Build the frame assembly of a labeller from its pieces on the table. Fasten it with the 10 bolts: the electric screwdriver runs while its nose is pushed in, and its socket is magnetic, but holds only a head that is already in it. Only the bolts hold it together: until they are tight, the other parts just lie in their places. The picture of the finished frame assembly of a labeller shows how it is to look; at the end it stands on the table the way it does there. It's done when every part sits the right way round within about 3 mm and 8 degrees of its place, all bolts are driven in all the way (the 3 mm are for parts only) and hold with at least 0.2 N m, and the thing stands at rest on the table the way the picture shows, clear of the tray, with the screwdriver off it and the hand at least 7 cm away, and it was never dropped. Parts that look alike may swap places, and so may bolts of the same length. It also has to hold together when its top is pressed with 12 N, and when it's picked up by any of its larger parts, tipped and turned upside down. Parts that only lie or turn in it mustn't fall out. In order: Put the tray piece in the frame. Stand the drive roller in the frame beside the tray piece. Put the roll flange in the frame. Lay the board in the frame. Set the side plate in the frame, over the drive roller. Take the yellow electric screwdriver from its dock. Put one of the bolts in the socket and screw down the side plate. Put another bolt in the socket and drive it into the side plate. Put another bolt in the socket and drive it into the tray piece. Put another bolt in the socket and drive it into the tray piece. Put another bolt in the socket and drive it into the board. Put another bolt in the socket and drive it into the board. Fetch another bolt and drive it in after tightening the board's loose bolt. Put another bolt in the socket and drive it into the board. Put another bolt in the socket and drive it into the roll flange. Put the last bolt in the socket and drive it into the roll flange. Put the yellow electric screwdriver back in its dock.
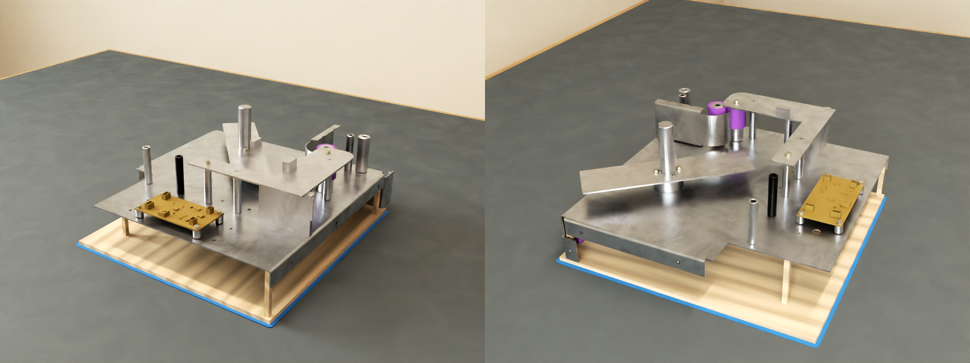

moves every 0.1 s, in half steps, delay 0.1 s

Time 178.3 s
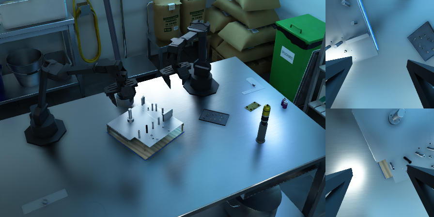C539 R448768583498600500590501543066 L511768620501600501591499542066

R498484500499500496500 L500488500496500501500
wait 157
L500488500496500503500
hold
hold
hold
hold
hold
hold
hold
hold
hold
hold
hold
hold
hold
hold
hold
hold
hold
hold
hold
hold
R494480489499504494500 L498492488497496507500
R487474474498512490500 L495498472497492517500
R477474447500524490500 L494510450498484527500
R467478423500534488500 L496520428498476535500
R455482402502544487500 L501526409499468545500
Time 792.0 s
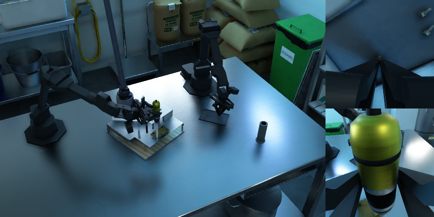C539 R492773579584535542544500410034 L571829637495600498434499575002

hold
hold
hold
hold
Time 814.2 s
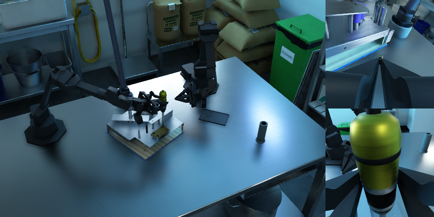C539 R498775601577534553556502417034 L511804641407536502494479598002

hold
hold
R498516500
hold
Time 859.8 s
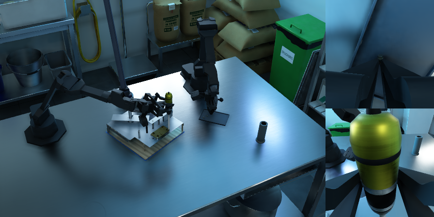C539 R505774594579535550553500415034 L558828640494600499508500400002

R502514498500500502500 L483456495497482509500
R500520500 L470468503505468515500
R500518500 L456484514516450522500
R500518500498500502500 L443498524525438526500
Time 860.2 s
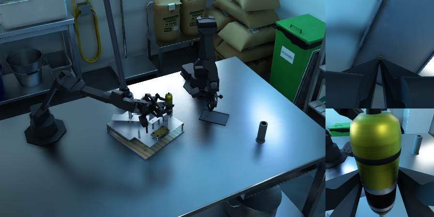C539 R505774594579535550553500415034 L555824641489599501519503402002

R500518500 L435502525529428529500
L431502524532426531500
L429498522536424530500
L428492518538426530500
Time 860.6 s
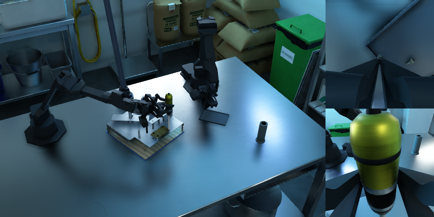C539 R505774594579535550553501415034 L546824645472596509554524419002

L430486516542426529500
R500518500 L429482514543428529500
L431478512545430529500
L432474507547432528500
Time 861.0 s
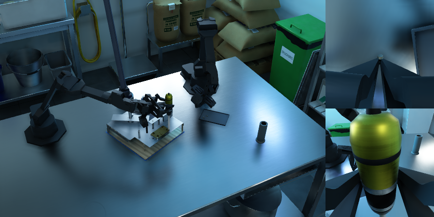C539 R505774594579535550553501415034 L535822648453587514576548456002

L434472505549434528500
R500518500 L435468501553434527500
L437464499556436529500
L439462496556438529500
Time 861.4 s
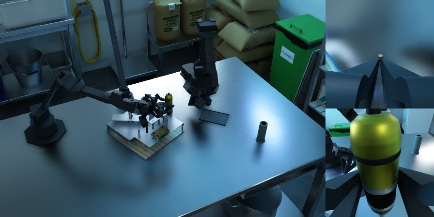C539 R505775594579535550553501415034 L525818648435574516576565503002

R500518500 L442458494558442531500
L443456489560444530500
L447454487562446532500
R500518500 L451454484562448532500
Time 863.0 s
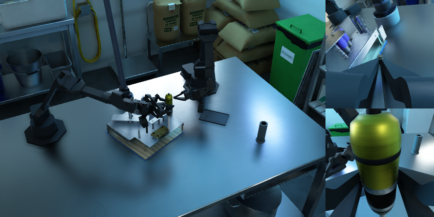C539 R505775594579535550553500415034 L509804643407536505522544587002

hold
hold
R500518500
hold
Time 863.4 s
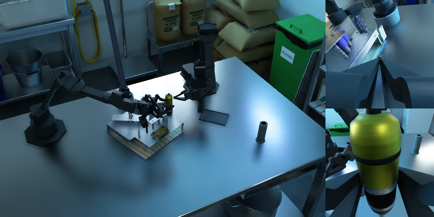C539 R505775594579535550553501415034 L509804643407537505522544587002

hold
hold
hold
hold
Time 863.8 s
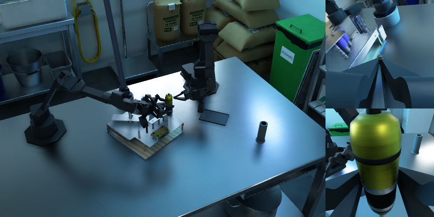C539 R505775594579535550553500415034 L509804643407537505522544587002

hold
hold
hold
hold
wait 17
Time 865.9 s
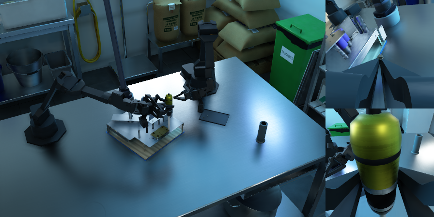C539 R505775594579535550553501415034 L509804643407537505522544587002

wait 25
R498492500498498498500 L497490496498498502500
R496442501496500490500 L495488495505496505500
R494410501495500485500 L493484495512492508500
R494402503 L491480493518490513500
R492398503 L488474490525486516500
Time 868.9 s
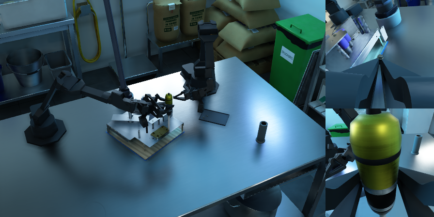C539 R505774594579535550553500415034 L509803643406535504519541589002

R492386501 L486468488530484519500
R490378504495500485500 L485464484532482521500
R489370506 L487462482535482525500
R488364514 L487460482535482525500
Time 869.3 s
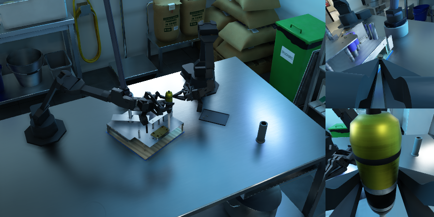C539 R506770594579535550553500415034 L507799641403525501507526596002

R487360531496500487500 L489462482535482525500
R487362553494500487500 L487464484532486523500
R487364579 L485470486528488520500
R486372606494496487500 L484474489521492515500
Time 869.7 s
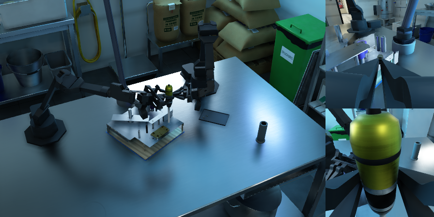C539 R505762597579537549552501415034 L505793638401514495496507600002

R483384629496496489500 L482482491512494510500
R477392640498496488500 L479486493505496507500
R470392647498496486500 L477484496499498504500
R464394644499496484500 L476484500
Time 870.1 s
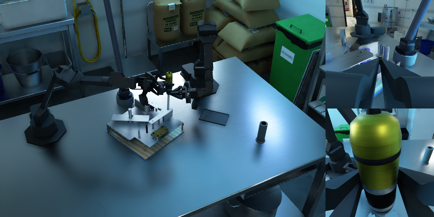C539 R505755615578538550554501416034 L503791637401509493493500600002

R458398635499496484500 L476486500
R457402619501496484500 L476486500
R458410600 L478486500
R462420577502498486500 L480486501
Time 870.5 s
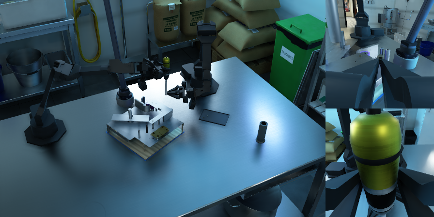C539 R501750637577537552556500417034 L499791637401509493493499600002

R467432554504498485500 L484486501
R473442533 L488486502
R478448512
R482448503 L496486499
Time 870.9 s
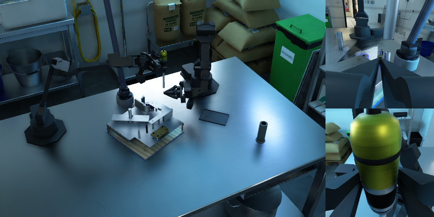C539 R498750647576537554558499418034 L497791637401509493493499600002

R484444499 L498488498
R486440498 L498490498
R487444498
R491444497502500489500
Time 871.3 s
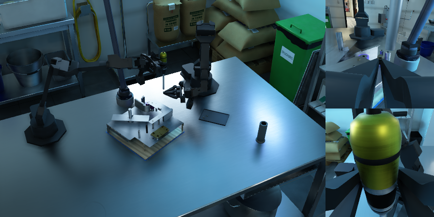C539 R498752647576537554558499418034 L496791637401509493493499600002

R491444497
hold
hold
hold
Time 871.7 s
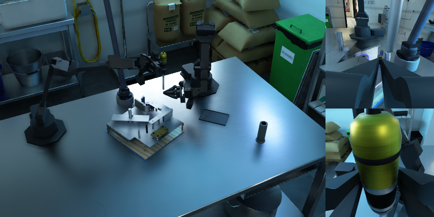C539 R498752647576537554558499419034 L496791637401509493493499600002

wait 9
L498490498496500501509
L498486502
L497484507494500503500
L497482509
L496482513
L496480513492500503500
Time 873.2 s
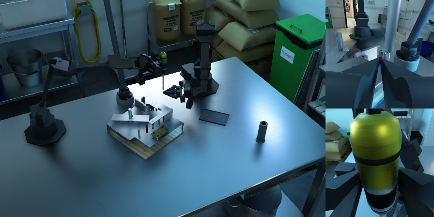C539 R498752647576537554558499419034 L496790638401508493493499600002

L496482513
L497482509494500503509
L499484506
L498486502
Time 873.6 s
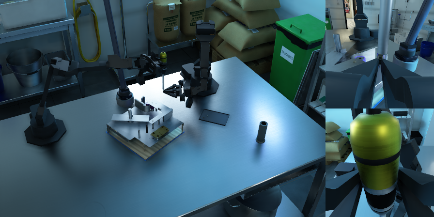C539 R498752647576537554558499419034 L496790639401508493493500600003

L500490500
hold
hold
L500490498498500500500
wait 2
L500490498
hold
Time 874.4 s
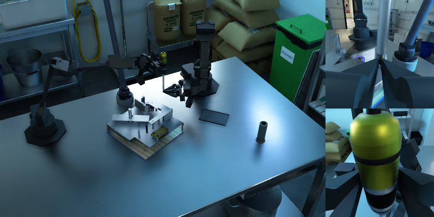C539 R498752647576537554558499419034 L496790639401508493493499600003

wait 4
L500488498
L500484500494500501500
L500482498
L500478498
L500476498
L500476498492500501500
L500474498
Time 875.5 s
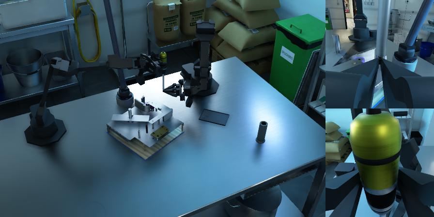C539 R498752647576537554558499419034 L496789639401508493493500600003

L499474496
L499472496492500503500
L499472496
hold
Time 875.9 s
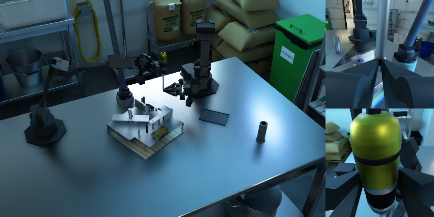C539 R498752647576537554558500418034 L496788639401508493493500600003

hold
L499480496
L499484496494500503500
hold
hold
hold
hold
L499486494
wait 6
L499486494496498503490
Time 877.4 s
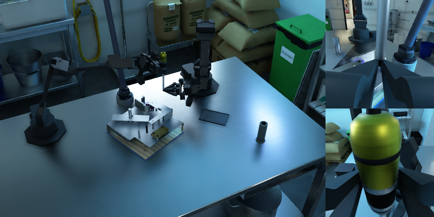C539 R498751647576537554558500418034 L496788640401508493493500600003

R493452497 L499482496494500503500
R494458499503500491500 L499476496492500501500
R496468499501500494500 L500472498
R496478499501500496500 L500466498490500504500
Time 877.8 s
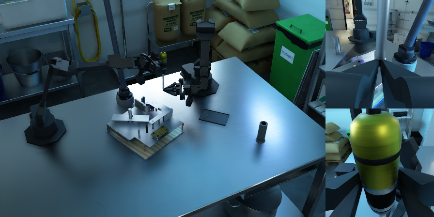C539 R498751647576536554558500419034 L496787640401508493493500600002

R498490498500500498500 L500462498489500506500
R500504500498498500500 L498456498487502508500
R500508500498498502500 L498454498
R500510498
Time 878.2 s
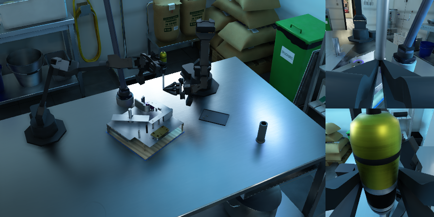C539 R498751647576536554558500419034 L496787640400508494494501600002

L499458494
R501508496496500501500
R501496496498500498500 L499470492491498506500
R499476494499500494500 L501482492492498503500
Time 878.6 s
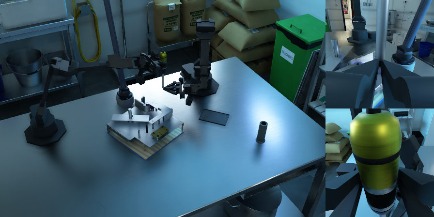C539 R498751647575537555558501419034 L496786640400507494494501600002

R497462494501502492500 L501490492496498501500
R495454495500502490500 L501498492498496500500
R495452495
L497494494
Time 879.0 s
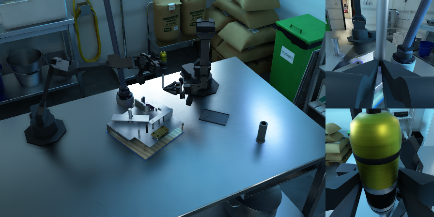C539 R498751647576536554558500419034 L496787640401508494494501600001

L497492496
R493450497502500489500
hold
hold
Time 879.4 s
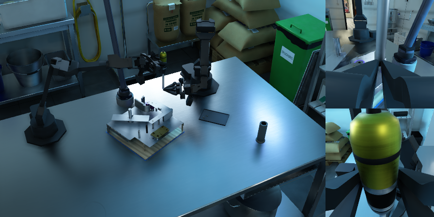C539 R498751647576537554558500418034 L496787640401508493493501600001

hold
hold
hold
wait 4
L498492498496500503515
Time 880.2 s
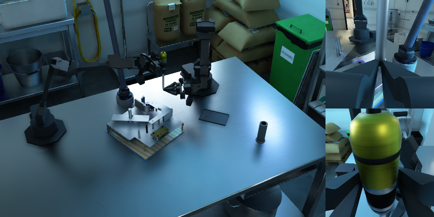C539 R498751647576537554558500418034 L496787639401508493493501600001

R492448499 L498490498496500501508
R492446499502500489500 L500490498
hold
L500494498
L502498498498498500500
L504504499500498500504
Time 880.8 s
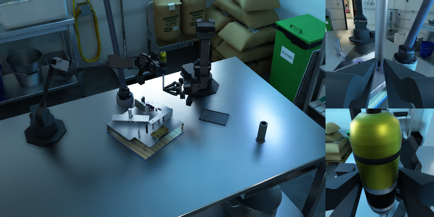C539 R498751647576537554558500419034 L496787639401508493493501600009

L506506499
L510508500500500500500
L514508500
L514504502
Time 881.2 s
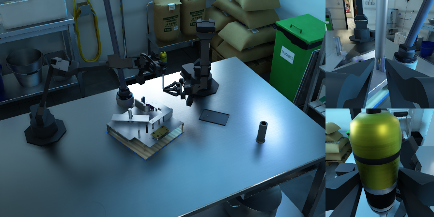C539 R498751647576537554558500419034 L497788639401509492493501600013

R492446499 L513502502
L508498501
L504494499496500501500
L500490498
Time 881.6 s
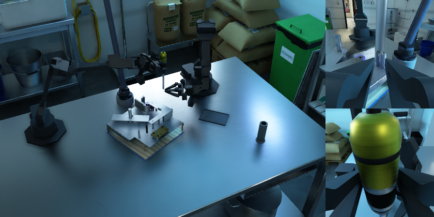C539 R498751647576537554558500419034 L499789639401509493493501600013

hold
hold
hold
hold
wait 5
